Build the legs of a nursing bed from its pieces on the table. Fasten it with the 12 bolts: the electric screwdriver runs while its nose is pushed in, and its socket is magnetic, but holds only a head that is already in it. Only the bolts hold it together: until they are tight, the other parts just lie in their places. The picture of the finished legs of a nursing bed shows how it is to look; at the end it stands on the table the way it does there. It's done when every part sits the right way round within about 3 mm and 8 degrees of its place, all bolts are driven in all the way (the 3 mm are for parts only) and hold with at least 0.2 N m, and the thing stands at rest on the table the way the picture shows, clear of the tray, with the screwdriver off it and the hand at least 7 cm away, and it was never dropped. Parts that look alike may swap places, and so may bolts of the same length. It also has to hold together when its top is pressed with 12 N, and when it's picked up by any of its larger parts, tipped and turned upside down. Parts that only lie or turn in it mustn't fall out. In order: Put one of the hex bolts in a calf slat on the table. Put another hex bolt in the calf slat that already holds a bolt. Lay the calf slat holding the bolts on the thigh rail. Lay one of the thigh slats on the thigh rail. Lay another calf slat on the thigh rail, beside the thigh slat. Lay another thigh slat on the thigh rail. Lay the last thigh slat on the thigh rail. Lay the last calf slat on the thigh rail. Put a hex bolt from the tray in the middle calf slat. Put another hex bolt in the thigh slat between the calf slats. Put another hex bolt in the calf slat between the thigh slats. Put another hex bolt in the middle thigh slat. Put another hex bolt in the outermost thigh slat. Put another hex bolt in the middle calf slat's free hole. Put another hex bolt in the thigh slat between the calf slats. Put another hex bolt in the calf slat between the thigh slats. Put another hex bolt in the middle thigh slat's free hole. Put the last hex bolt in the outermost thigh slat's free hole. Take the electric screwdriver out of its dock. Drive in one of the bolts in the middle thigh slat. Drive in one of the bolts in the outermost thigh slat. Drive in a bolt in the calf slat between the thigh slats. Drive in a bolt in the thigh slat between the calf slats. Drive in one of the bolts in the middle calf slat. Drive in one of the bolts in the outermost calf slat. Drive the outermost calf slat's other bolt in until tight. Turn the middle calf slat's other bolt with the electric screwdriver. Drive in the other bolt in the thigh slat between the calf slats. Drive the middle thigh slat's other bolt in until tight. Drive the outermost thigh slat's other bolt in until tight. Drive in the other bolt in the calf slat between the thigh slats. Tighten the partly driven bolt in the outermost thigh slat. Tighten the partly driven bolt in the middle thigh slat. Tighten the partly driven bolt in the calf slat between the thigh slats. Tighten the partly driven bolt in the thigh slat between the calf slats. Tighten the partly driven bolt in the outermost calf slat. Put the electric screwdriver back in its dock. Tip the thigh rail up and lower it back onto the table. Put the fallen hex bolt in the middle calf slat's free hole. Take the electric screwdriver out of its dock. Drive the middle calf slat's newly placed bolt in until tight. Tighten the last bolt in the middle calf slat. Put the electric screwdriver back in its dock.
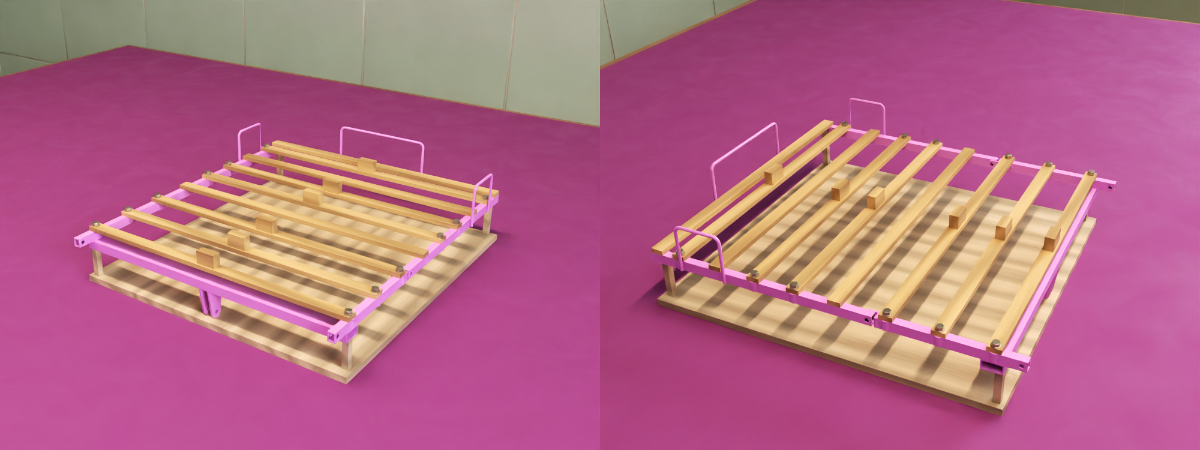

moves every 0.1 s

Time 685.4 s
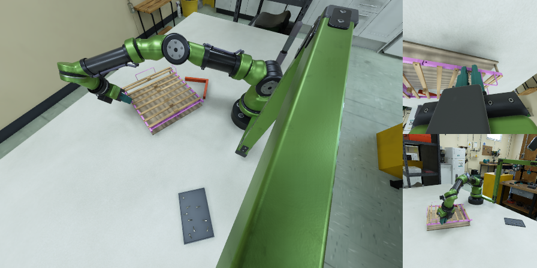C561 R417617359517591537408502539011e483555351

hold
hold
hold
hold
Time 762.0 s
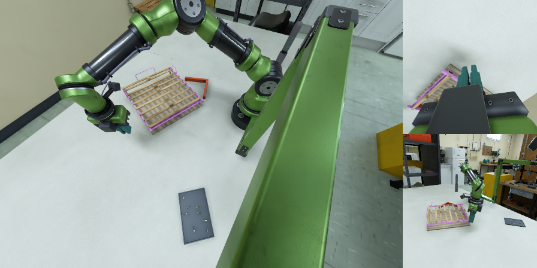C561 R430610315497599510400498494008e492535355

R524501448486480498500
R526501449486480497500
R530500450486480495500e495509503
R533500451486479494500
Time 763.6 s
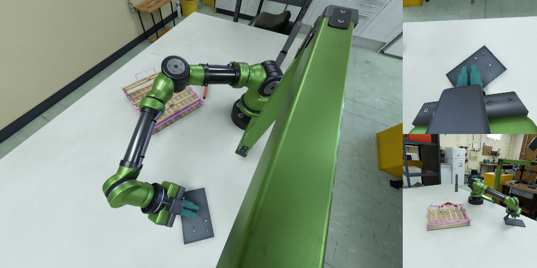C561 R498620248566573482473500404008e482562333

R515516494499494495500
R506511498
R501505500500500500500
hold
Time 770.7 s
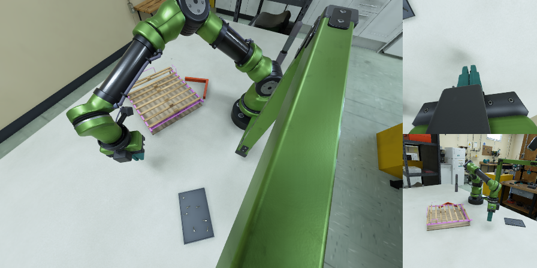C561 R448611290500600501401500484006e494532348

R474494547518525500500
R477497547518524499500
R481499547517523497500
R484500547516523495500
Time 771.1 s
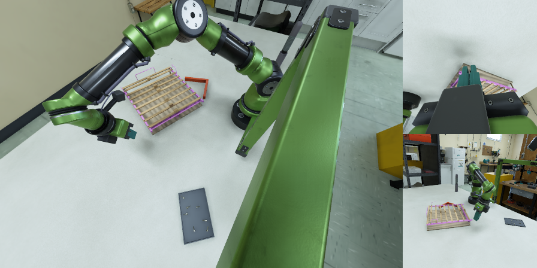C561 R436609312507595529403500525006e492535341

R487502548516523494500
R490505547515523493500
R493508541513520494500
R496512527509514495500
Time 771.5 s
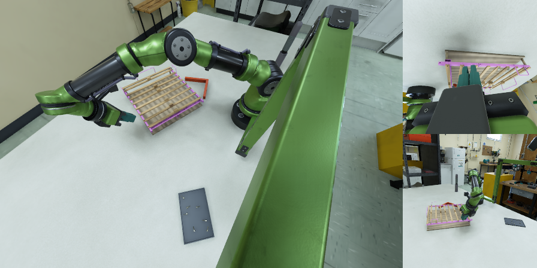C561 R432610331528586542417500555006e486547336

R498514515506508497500
R499512507
R500508502
hold
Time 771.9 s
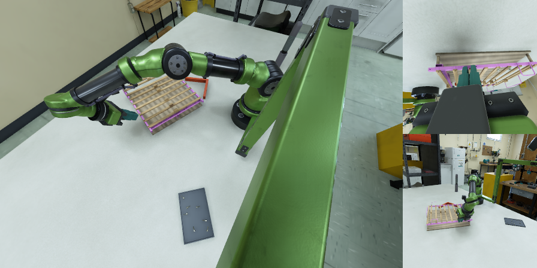C561 R431615335533583545421499561006e484554335

hold
hold
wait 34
R501501501
R501501502
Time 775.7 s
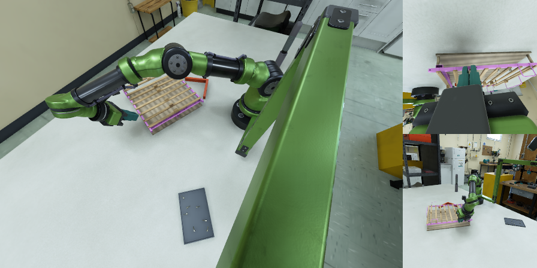C561 R431616336533583545421499561006e484553335

R502501503
R503501504
R503501505
R502501504
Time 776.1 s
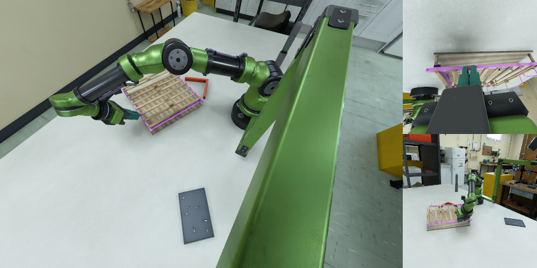C561 R432616337533583545421499561006e485551337

R501502503
R501503502
Re499502504
R500502500
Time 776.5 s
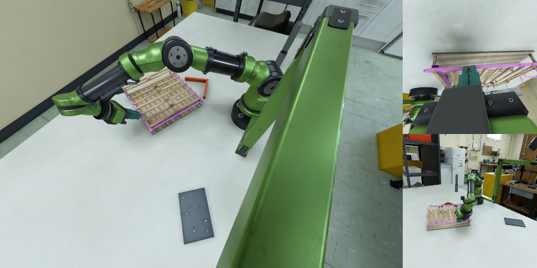C561 R433617338533583545421499561006e485551339

hold
R500501500
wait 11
R500500500500500500514
R500500500500500500505
hold
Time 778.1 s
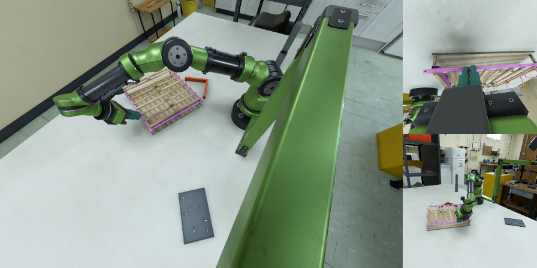C561 R433617338533583545421499561006e484551339

hold
hold
hold
hold
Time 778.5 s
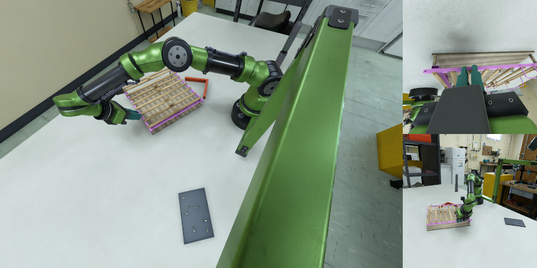C561 R433617338533583545421499561011e484551339

hold
hold
hold
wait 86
R500497498
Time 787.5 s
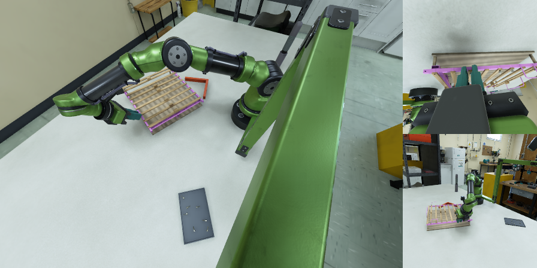C561 R433617338533583545421499561011e484551339

R501492496502502502500
R504487486505506507500
R507486475509510512500
R510488465511513518500
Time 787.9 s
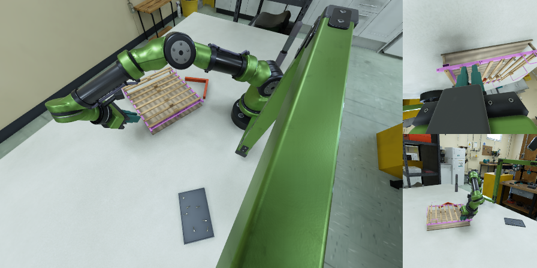C561 R435612330528583549429483568011e487547336

R512491459513516521500
R514495458511517523500
R515498460509516523500
R517499460506515525500e511488486
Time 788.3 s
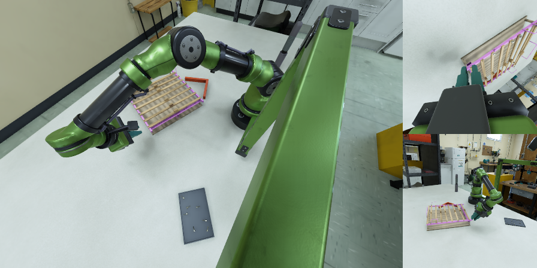C561 R441610313512581557457452577011e492541327

R520500457505515526500
R523502456502516528500
R525503456499515528500
R527504458496515528500e512491487
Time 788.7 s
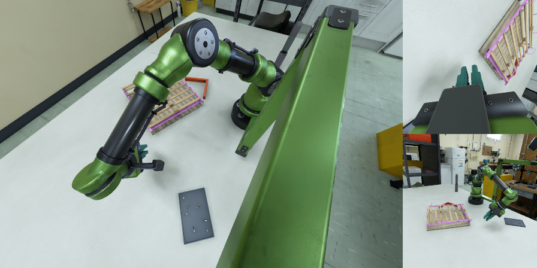C561 R451611295491581558496441581011e497536320

R528503458494515527500
R529504459492514526500
R530505461490513524500e508497489
R531507464488513522500e503501493
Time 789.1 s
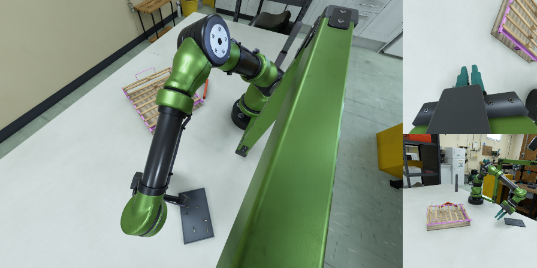C561 R463613278472581552532457584011e502533315

R532508466486512521500e500504494
R535509467485512520500e499506494
R535511469483512518500e498509492
R531514475485510514500e496513492
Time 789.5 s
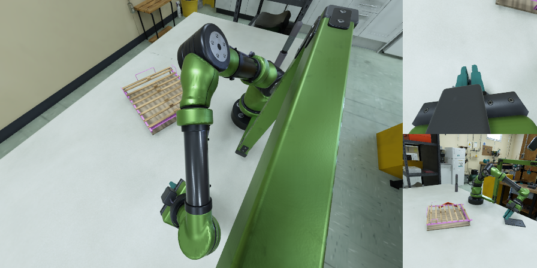C561 R478617264457581539554489583011e502536312

R524517481488507511500e494516492
R514516489492504506500
R506513495496502503500e494513497
R501508499
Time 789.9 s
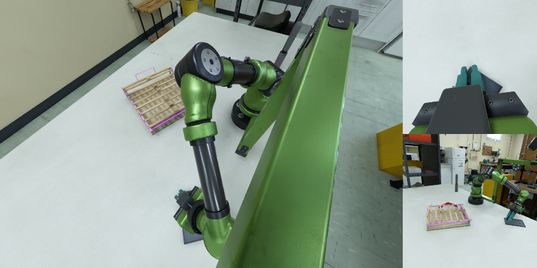C561 R483623260452581534559501581011e500542309

hold
R500500500
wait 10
R500501500
R500503500
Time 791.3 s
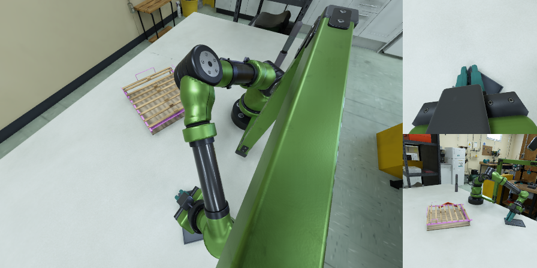C561 R483624260452581534559501581011e499543309

R500506499501500499500
R500509499
R500508500
R500506501
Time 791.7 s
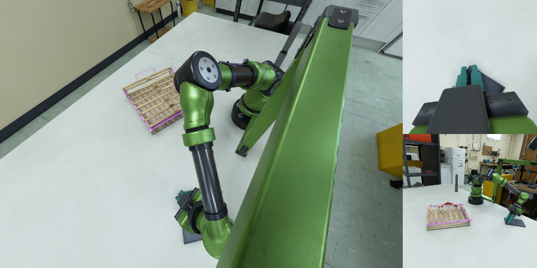C561 R483627260452581535559500581011e499545308

R500504500
R500503500
hold
R500501500
R500501500500500500497
hold
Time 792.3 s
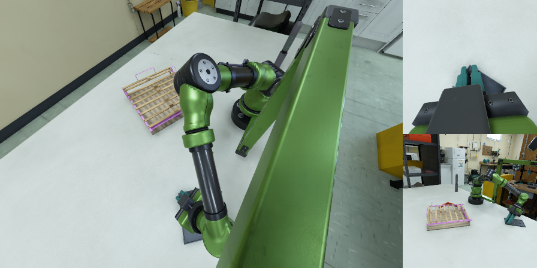C561 R483628260452581535559500581011e499545308

hold
R500501500500500500497
hold
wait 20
R500500500
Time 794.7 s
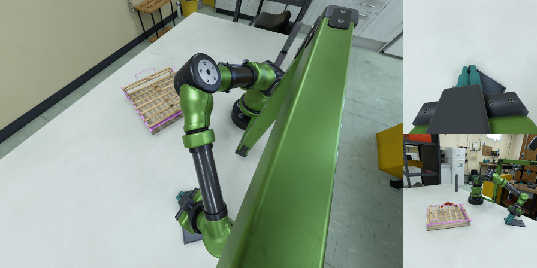C561 R483628260452581535559500581006e499545307

R499497501
R498491503501500499500
R494484511506499495500
R488480521512498491500
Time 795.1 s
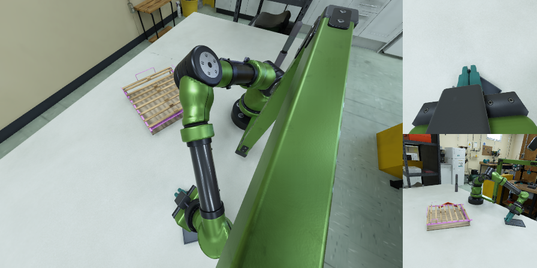C561 R481623263456581539558492581006e499543309

R480481531518497487500e500490510
R475484539522496483500
R474486544522496480500
R475487543520496478500
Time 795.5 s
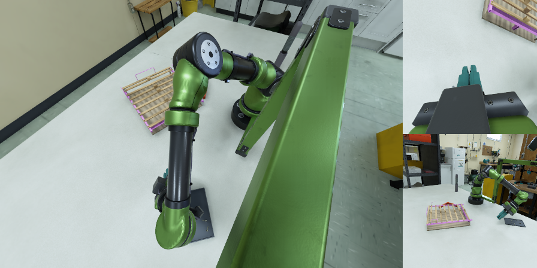C561 R471617280473575561547455576006e499539313

R476488543518497475500
R478489543516497473500
R479490541512497472500e494505506
R481491539508497472500
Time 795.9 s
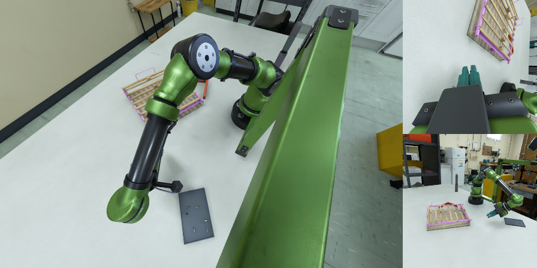C561 R463613295496567574524429566006e498540315

R482492537505497471500
R483493535502496470500
R483494533498496470500
R483495532494496471500
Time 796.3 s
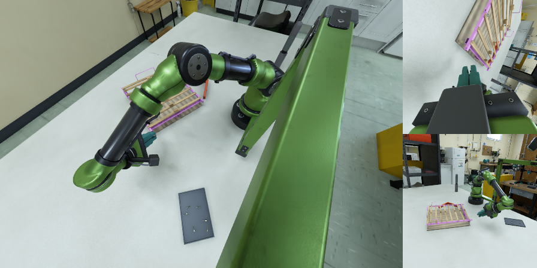C561 R455609312523562575484426565006e494543317

R483495529491494472500
R483496526488493473500
R483498521485491475500
R483501518483489477500
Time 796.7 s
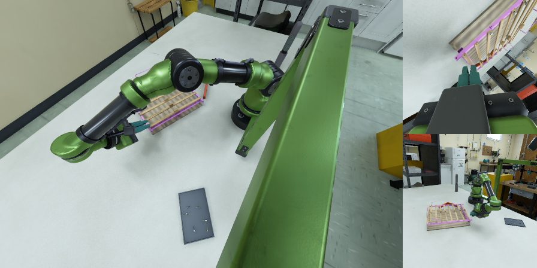C561 R448608322540563567453452574006e491549319

R483502515482487480500
R483504512481485482500
R483506508481484485500
R484508506482483487500
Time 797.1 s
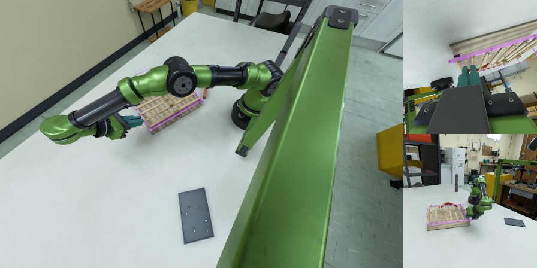C561 R441610326543569558432483571006e487556322

R488511504486486490500
R493513503491491493500
R496513502495495497500
R498510500
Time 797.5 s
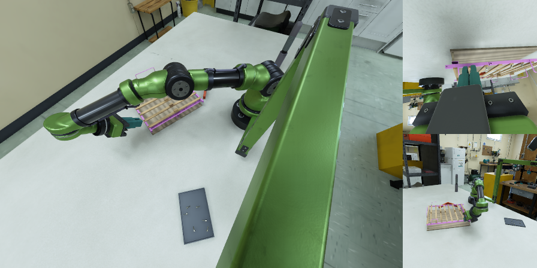C561 R438615328542573554421501561006e485560324

R499506500
R500502500500500500500
hold
R500500500
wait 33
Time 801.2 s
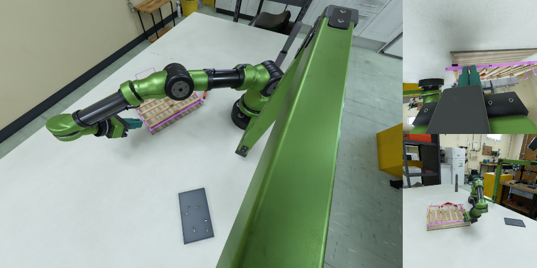C561 R438616328542573554421501561006e485561324

R501500501
R502500502
R503500504
R503500505
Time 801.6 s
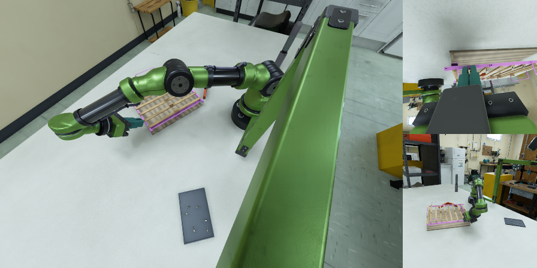C561 R438616329542573554421501561006e485559326

R503501504e499492510
R502502503
hold
R500502501
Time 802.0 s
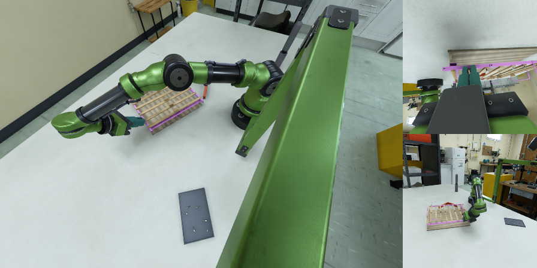C561 R439617330542573554421501561006e485557328

hold
R501502500
R500502500
hold
hold
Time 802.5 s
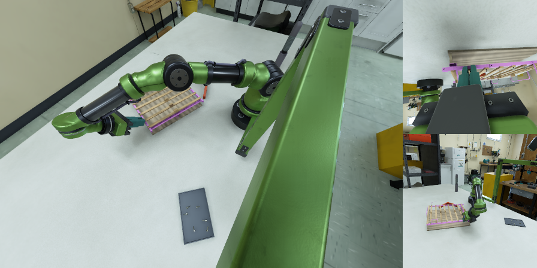C561 R439617330542573554421501561006e485557328

hold
hold
hold
hold
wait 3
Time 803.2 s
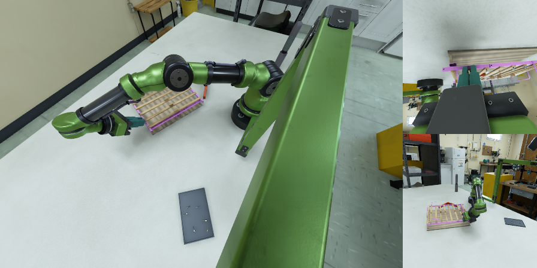C561 R439617330542573554421501561006e485557328

hold
R500502499
R500501499
hold
R501501500
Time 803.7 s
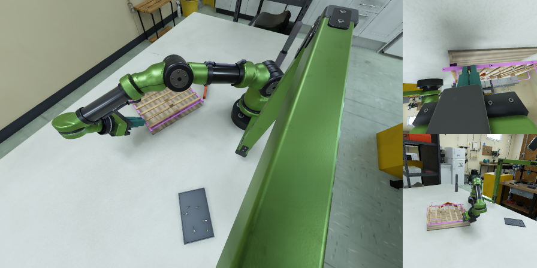C561 R439617330542573554421501561006e485557328

hold
R500501499
R499501499
hold
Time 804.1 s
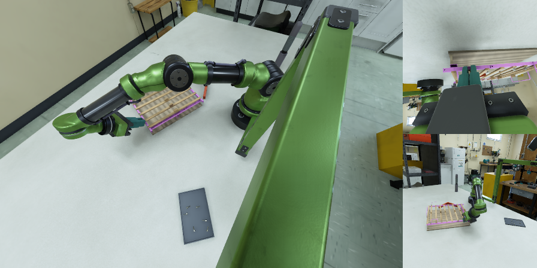C561 R439618330542573554421501561006e485557328

hold
R500500501
hold
hold
hold
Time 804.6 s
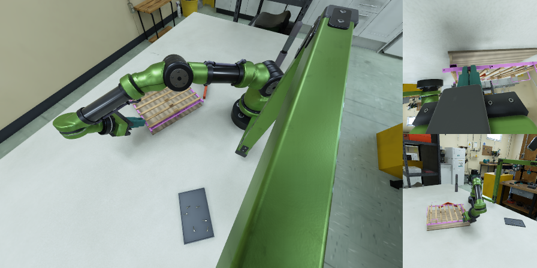C561 R439618330542573554421501561006e485557328

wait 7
R500501501
R500501501500500500505
hold
hold
